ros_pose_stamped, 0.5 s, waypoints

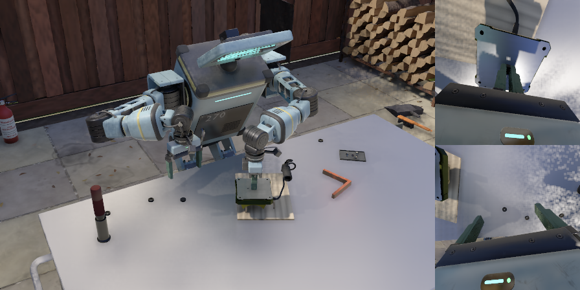R 398 -330 202, -1 0 -100, 14 -99 0, 110. L 500 -98 115, -1 1 -100, 88 -48 -1, 7. Base. Camera 1717 -903 1170, -75 40 -52, 48 88 0
right_pose: {position: {x: 0.3975, y: -0.3299, z: 0.2019}, orientation: {x: 0.998, y: 0.068, z: -0.003, w: 0.001}}
right_gripper: {position: 0.1100}
left_pose: {position: {x: 0.4997, y: -0.0976, z: 0.1154}, orientation: {x: -0.860, y: -0.510, z: -0.001, w: 0.006}}
left_gripper: {position: 0.0074}
base: {forward: 0.0000, left: 0.0000, turn_left: 0.000}

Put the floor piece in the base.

left_pose: {position: {x: 0.5013, y: -0.0988, z: 0.1094}, orientation: {x: -0.860, y: -0.510, z: -0.002, w: 0.007}}
left_gripper: {position: 0.0000}
base: {forward: 0.0001, left: 0.0000, turn_left: 0.000}
